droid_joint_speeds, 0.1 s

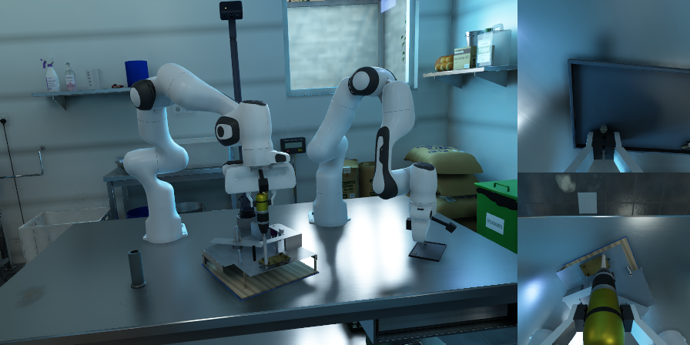R joints 13 20 25 103 -12 57 43, 584 13 271, 5 1 -100, 0 -100 -1, 35. L joints -49 24 8 149 -24 8 -143, 398 601 15, 0 0 -100, 81 -58 0, 3. Camera 1630 -83 572, -98 9 -20, 10 99 -6

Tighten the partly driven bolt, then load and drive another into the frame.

[0.01, 0.02, -0.01, 0.02, -0.01, -0.04, 0.01, 0.69, 0.00, 0.00, 0.00, 0.00, 0.00, 0.00, 0.00, 0.93]
